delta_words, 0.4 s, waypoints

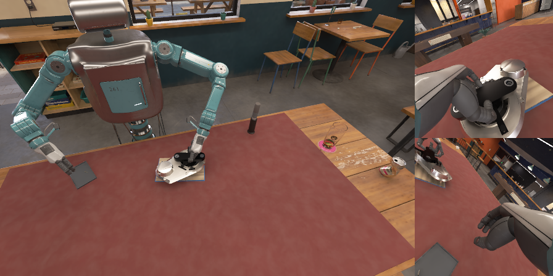R -597 693 495, 13 99 -6, 75 -14 -65, 20, tips 15 29 125, 24 64 125, 6 65 125. L -90 779 636, -43 90 -2, -2 1 100, 25, tips 17 -20 107, 17 -75 107, 6 -45 63. Base. Camera 850, 0 71 70, 100 -1 0

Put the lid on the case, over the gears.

R right 0 open 1t500500500i500500500m500500500 L down 1 away 1 tipaway 0 close 7t500495499i500505500m500501501
